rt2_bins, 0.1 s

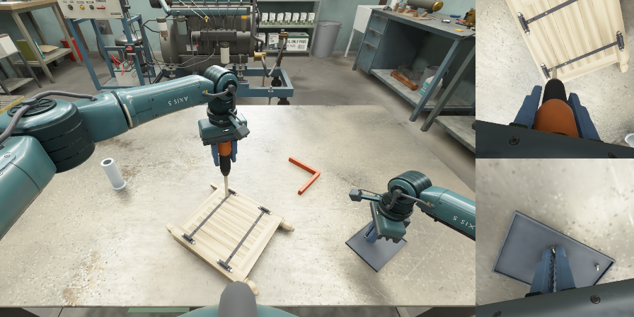R 433 -375 15, 0 0 -100, 96 -28 0, 5. L 561 35 193, -2 -1 -100, -33 94 0, 37. Base. Head 0 41. Camera 114 0 584, 75 0 -66, 0 -100 0

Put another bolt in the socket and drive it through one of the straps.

0 128 128 128 128 128 128 254 128 128 128 128 128 128 192 128 128 128 128 128
